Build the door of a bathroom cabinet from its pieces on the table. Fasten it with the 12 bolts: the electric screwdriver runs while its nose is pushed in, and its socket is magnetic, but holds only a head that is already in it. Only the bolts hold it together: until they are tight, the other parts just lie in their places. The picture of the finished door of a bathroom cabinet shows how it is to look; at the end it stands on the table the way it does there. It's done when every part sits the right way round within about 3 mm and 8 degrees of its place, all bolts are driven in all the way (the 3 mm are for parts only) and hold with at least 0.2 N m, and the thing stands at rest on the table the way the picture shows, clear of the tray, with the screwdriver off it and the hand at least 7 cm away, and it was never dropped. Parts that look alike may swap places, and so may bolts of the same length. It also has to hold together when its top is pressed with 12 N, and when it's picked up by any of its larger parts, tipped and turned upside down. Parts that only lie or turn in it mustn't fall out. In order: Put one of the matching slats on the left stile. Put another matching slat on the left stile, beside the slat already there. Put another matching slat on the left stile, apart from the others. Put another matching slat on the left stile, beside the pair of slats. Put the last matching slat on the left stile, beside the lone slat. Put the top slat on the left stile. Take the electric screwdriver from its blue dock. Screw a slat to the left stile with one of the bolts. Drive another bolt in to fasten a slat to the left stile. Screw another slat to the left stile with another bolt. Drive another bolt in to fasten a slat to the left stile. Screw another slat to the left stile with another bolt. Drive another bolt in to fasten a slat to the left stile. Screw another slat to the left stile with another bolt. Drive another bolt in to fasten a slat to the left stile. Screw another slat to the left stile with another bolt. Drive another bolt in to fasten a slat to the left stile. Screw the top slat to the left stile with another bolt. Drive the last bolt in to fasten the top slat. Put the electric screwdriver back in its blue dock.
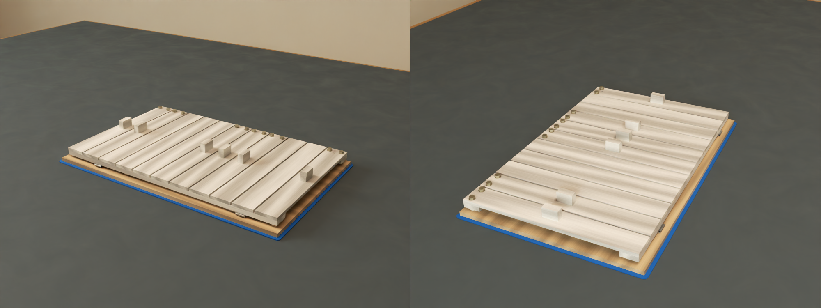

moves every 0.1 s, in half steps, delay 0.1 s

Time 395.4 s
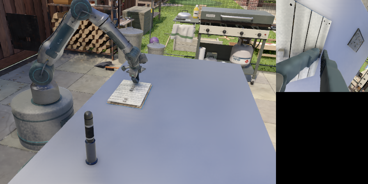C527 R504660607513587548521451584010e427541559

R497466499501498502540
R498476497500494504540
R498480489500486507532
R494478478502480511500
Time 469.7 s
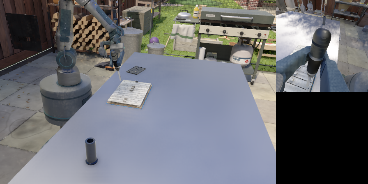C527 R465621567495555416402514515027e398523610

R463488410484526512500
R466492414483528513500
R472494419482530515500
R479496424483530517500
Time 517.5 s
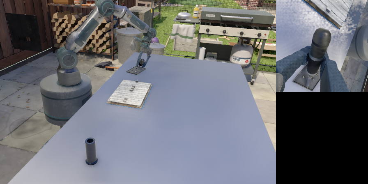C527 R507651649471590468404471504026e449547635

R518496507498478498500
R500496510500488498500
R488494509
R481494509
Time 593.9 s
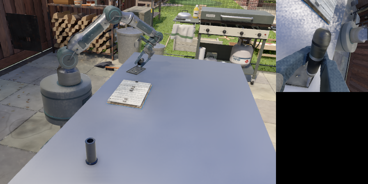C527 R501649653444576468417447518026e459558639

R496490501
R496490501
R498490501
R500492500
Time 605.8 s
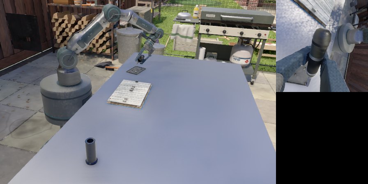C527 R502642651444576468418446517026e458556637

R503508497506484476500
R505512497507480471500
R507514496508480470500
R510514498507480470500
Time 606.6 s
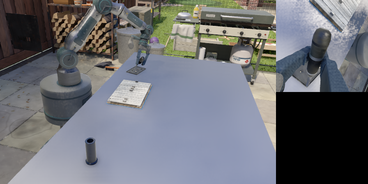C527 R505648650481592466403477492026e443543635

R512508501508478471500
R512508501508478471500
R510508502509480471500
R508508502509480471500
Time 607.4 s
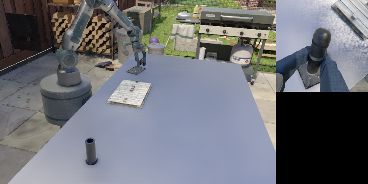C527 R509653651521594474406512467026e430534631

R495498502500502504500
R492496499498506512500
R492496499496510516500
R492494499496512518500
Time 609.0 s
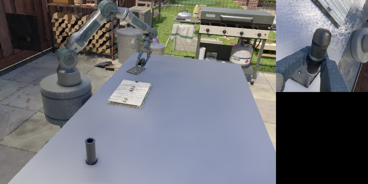C527 R504651653461585465409459502026e453552639

R494490501493516521500
R496492501
R496492501496504501500
R494490501
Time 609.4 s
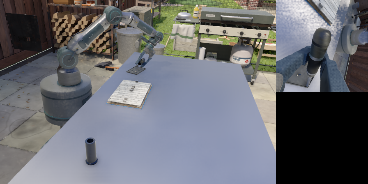C527 R503649653445577466417446513026e460559640

R496490501
R496490501
hold
R498492500
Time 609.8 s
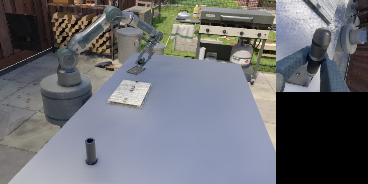C527 R503648654445576466417446515026e459559640

R498490499502500500500
R499488494
R500484490
R503480487
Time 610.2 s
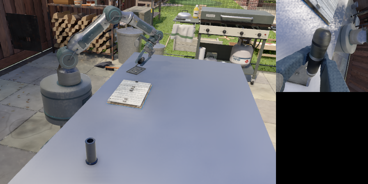C527 R502647653445576466417446514026e459558640

R503476489
R500474492
R499480494
hold
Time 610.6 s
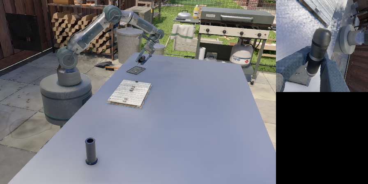C527 R503643651445576467417446514026e458557638

hold
hold
hold
hold
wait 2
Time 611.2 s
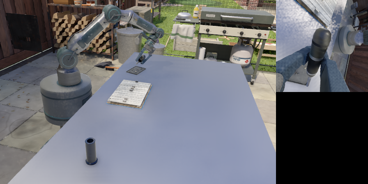C527 R503642651445576466417446514026e458557638

hold
hold
hold
hold
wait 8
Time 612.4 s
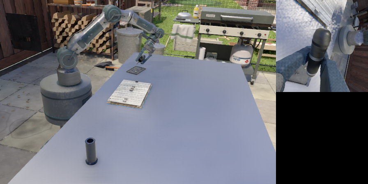C527 R503642651445576466417446514026e458557638

hold
hold
hold
hold
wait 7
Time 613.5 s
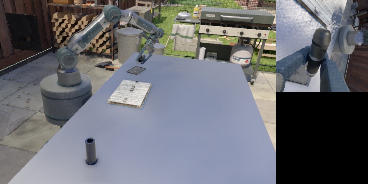C527 R503642651445576466417446514026e458557638

hold
hold
hold
hold
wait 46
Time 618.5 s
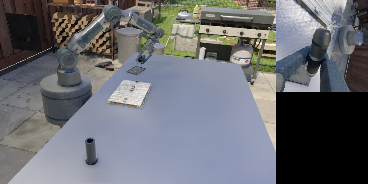C527 R503642651445576466417446514026e458557638

hold
hold
hold
hold
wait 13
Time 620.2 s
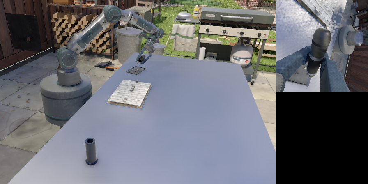C527 R503642651445576466417446514026e458557638

hold
hold
hold
hold
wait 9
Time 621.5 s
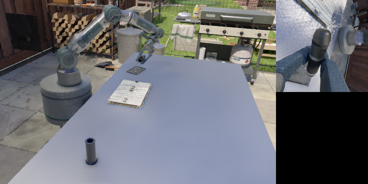C527 R503642651445576466417446514026e458557638

hold
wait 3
R498492499
R495484497498500499500
R489474490493502498500
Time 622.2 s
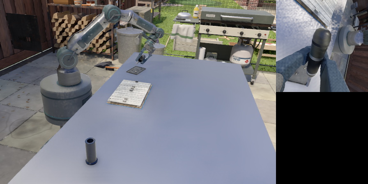C527 R503642651445576466417446514026e458557638

R480462470486504495500
R472452445480508495500
R464452424478508495500
R460460414478508496500
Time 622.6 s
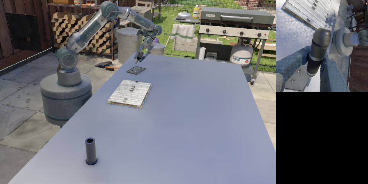C527 R499634643446574460416451523026e454552636

R457466410478508496500
R458468410478508496500
R458470409480506496500
R457474407480506496500
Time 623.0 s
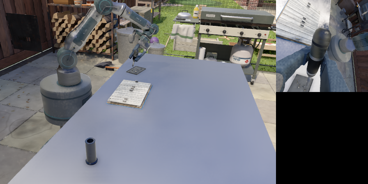C527 R491628625445569453416458535026e446543629

R457476405480506499500
R460478404482506498500
R463480405482506498500
R465480409481506497500
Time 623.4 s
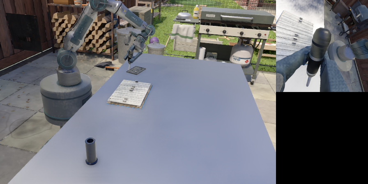C527 R483624606444563447418464544026e439537621

R462482412481506497500
R459482413481504497500
R461482412482504500500
R463482411482506500500
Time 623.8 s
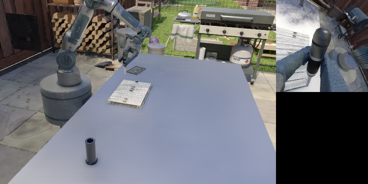C527 R475621588442557441419472552026e434534615

R466486412481506498500
R466490414481506499500
R467492417479506500500
R467494417479506501500
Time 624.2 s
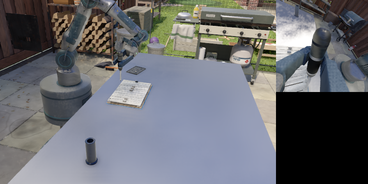C527 R468619570439549437422479559026e431532610

R468496418478506499500
R466496419478506500500
R468498425478506500500
R472502431478506501500
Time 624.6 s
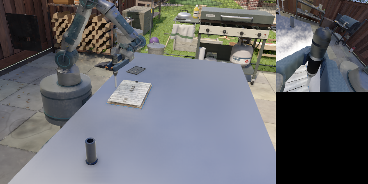C527 R461619553436539434425489565026e431532604

R475506446477506500500
R481510461480506501500
R488514481484504500500
R495514494492502500500
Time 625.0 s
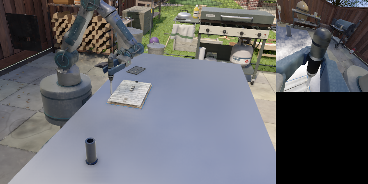C527 R457621543433528432429498570026e435534600

R497508500
R497500500500500500500
hold
hold
hold
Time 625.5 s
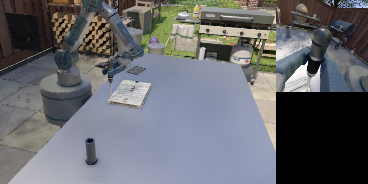C527 R457622542432526431429500570026e437536599

R499498501
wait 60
R499500499
R497504497
R497506497
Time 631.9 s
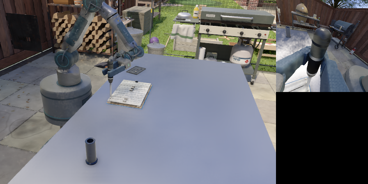C527 R457623542432526431429500570026e438536599

R497504500
R499500501
hold
hold
R499496501
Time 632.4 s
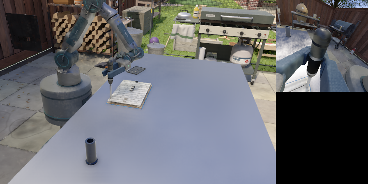C527 R457624542432526431429500570026e439536598

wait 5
R499500501
R499504501
R500506500
R500506500
R499506499
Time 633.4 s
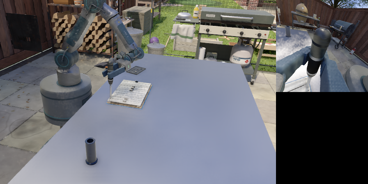C527 R457625542432526431429500570026e439537598

R499508499
R497508500
hold
hold
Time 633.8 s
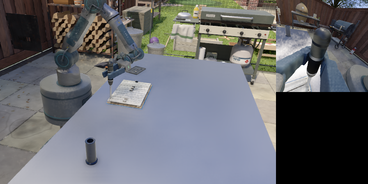C527 R457626542432526431429500570026e440537598

R499502499
hold
hold
R499504499
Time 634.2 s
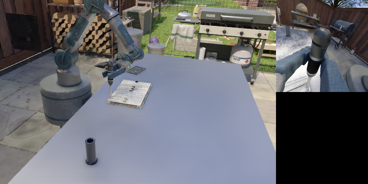C527 R457626542432526431429500570026e440537598

hold
hold
hold
hold
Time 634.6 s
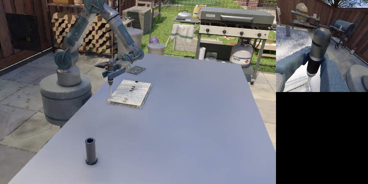C527 R457626542432527431429500570026e440537598

hold
R497504500
hold
hold
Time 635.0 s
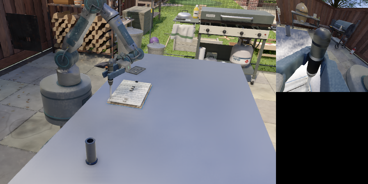C527 R457626542432527431429500570026e440537598

hold
R499504501
hold
hold
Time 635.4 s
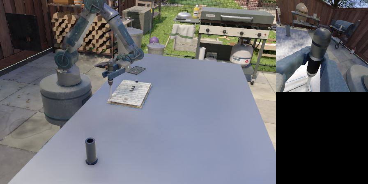C527 R457626542432527431429500570026e440537598

R497504500
hold
hold
hold
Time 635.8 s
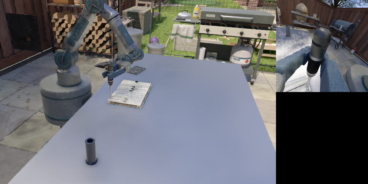C527 R457627542432526431429500570026e440537598

R499502499
hold
R499504499
hold
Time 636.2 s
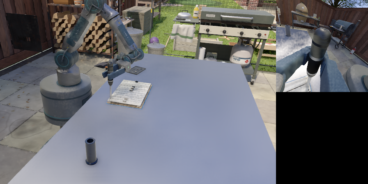C527 R457627542432527431429500570026e440537598

hold
hold
hold
hold
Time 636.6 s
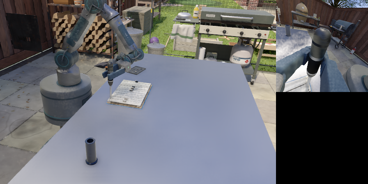C527 R457627542432527431429500570026e440537598

hold
hold
hold
hold
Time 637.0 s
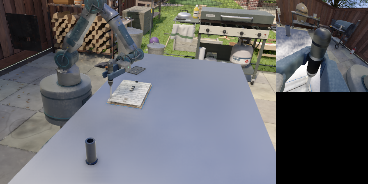C527 R457627542432527431429500570026e440537598

hold
hold
hold
hold
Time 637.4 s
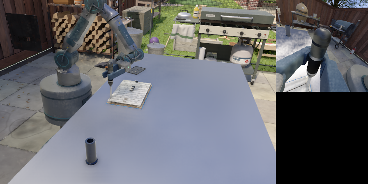C527 R457627542432527431429500570026e440537598

hold
hold
hold
hold
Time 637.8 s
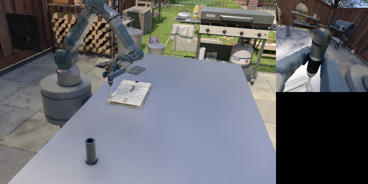C527 R457627542432526431429500570026e440537598

hold
hold
hold
hold
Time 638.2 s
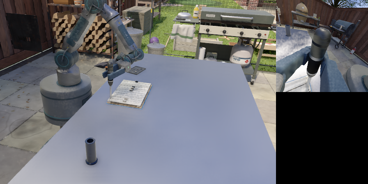C527 R457627542432527431429500570026e440537598

hold
hold
hold
hold
